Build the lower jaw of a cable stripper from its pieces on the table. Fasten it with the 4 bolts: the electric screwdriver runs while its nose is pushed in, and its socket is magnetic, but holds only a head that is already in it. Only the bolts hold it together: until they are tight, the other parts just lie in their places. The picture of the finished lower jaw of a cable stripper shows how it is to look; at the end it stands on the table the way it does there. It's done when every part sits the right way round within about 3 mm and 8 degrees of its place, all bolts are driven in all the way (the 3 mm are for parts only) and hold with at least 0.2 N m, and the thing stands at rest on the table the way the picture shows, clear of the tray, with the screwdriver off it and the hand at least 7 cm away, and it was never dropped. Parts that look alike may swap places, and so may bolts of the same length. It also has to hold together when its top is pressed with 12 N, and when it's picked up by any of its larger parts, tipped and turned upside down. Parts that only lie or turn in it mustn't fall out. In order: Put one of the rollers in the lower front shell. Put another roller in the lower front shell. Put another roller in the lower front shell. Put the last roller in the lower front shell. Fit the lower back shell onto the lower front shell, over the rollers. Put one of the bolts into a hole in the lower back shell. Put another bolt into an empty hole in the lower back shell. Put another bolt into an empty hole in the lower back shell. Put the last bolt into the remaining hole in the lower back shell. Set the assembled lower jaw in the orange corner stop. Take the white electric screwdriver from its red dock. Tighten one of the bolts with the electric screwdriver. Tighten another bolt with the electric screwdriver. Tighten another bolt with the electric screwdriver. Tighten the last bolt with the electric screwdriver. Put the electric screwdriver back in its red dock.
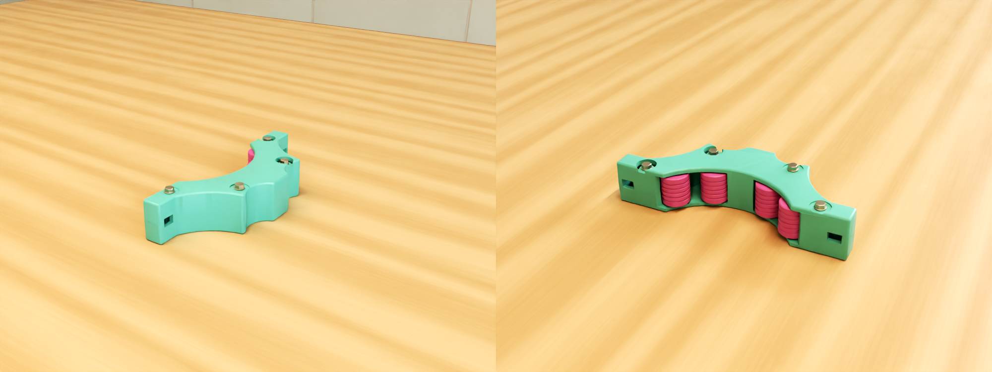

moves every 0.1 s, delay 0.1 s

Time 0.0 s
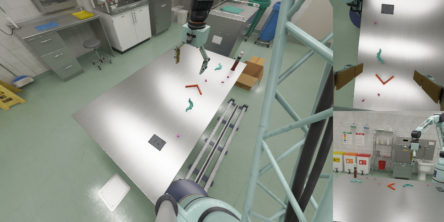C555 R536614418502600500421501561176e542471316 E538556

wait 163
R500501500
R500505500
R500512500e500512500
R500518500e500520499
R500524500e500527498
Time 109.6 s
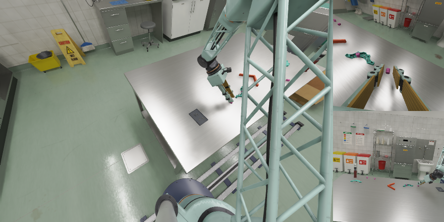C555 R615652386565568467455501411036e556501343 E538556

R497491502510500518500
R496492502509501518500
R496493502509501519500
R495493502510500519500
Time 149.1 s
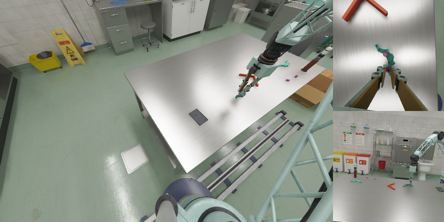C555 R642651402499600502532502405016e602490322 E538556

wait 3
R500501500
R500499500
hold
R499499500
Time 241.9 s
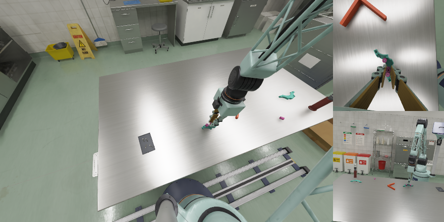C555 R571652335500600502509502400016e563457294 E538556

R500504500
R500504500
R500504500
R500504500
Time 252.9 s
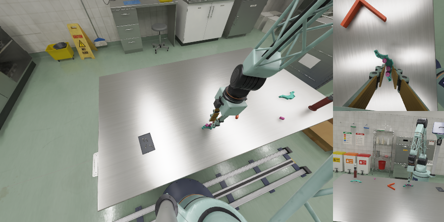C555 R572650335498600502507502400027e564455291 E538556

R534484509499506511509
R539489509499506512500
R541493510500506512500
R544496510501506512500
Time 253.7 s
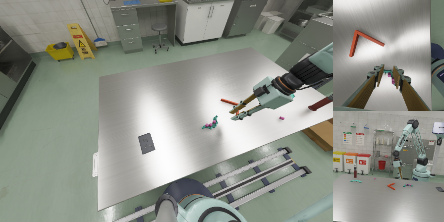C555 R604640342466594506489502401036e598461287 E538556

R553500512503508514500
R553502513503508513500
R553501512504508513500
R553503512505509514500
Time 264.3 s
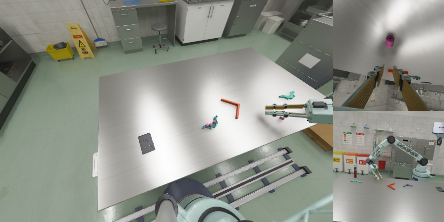C555 R673653358426552541452502412036e670518285 E538556

R501495500493500487500
R502495499492500485500
R503494499491500484500
R505495498490500483500
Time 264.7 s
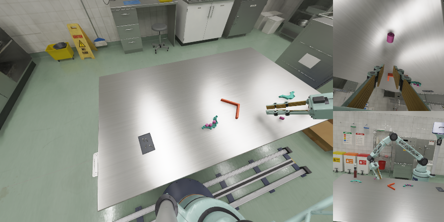C555 R674651358437568536452503412036e661506286 E538556

R505494499490499482500
R505495498490499482500
R506496498490500482500
R506496498490500482500
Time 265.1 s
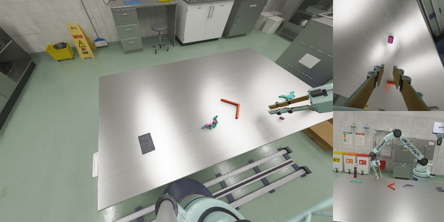C555 R676649357455585526453502412036e648493287 E538556

R506496498490499482500
R506497498490499483500
R507497498490500482500
R506497497490500482500
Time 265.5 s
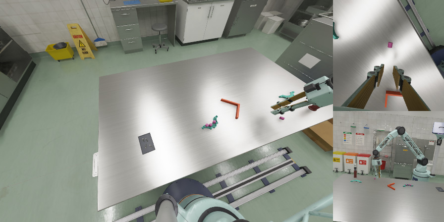C555 R679647356477596515453502412036e636484289 E538556

R506497498490500482500
R507498498490500482500
R507499498490500482500
R507498498490500482500
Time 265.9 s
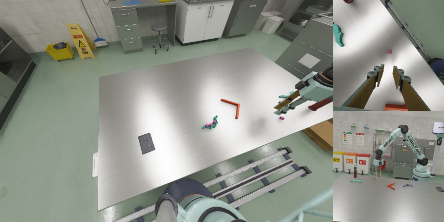C555 R682646355501600502454502411036e624479293 E538556

R506498498490500483500
R506499498490500483500
R507499497490500482500
R507500497490500482500
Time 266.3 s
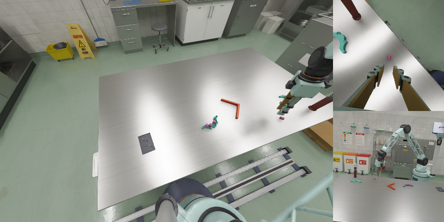C555 R685646354523597490454502411036e616478300 E538556

R507500498490500482500
R507500498489500482500
R507500498489500482500
R507502498490500482500
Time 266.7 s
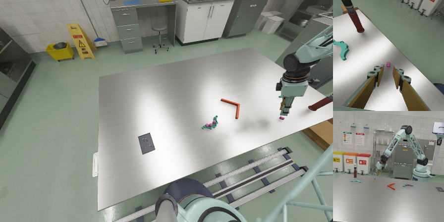C555 R687645353545587478454501411036e609482309 E538556

R507503498490500481500
R506504498490500481500
R503505499491500483500
R502505499492500484500
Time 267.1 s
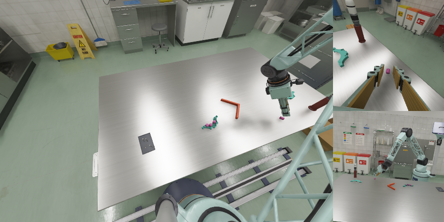C555 R690646352564570468454501411036e605491321 E538556

R501505500492500486500
R501505500493500489500
R500506500496500493500
R500508499498500496500
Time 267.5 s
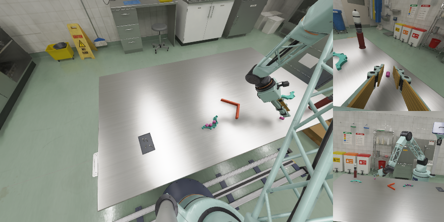C555 R691648352575554462455500411036e603501332 E538556

R500506499
hold
R500500500
hold
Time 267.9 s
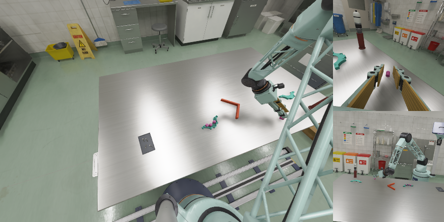C555 R691651352577551461454500411036e603505334 E538556

hold
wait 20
R501502499
R502504498
R503505498
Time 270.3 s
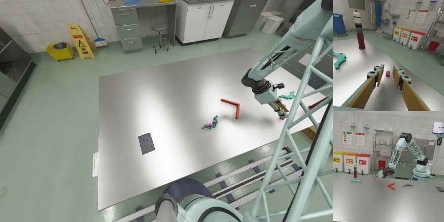C555 R691651352577551461455500411036e603505334 E538556

R502505498
R502506499500501500500
R502506499
R502506499500501500500
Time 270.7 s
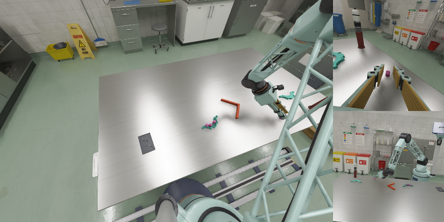C555 R692653351577551461454500411036e604507335 E538556

R501505498
R501506499
R501505500
R500506500
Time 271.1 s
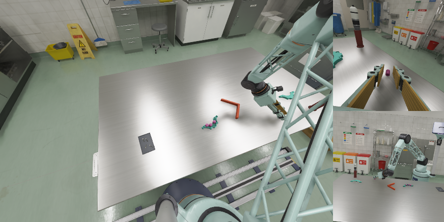C555 R693656351576550460453500412036e605509336 E538556

R500505500
R500504500
R500503500
R500503500
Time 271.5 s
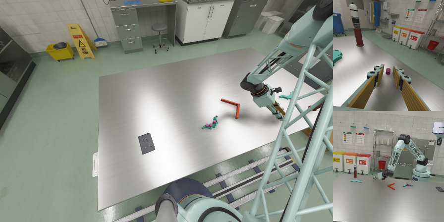C555 R693658351576550460453500412036e606511337 E538556

hold
R500502500
R500502500
R500503500
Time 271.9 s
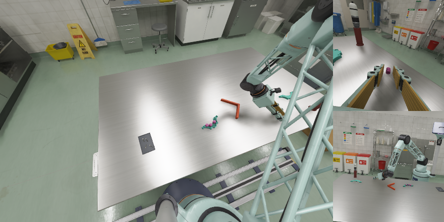C555 R693659351576550460453500412036e606511338 E538556

hold
R500500500
hold
hold
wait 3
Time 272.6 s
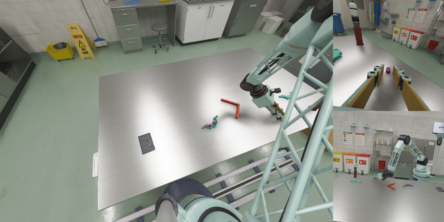C555 R693659351576550460453500412036e606511338 E538556

hold
hold
hold
R499499501500500500464
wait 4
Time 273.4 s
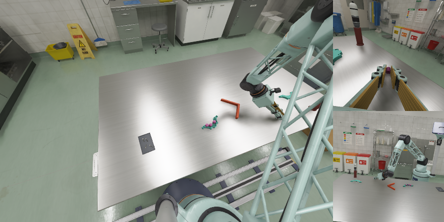C555 R692659351576551460453500412017e606511338 E538556

hold
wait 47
R500496500
R500489500500500501500
R499482500501499504500
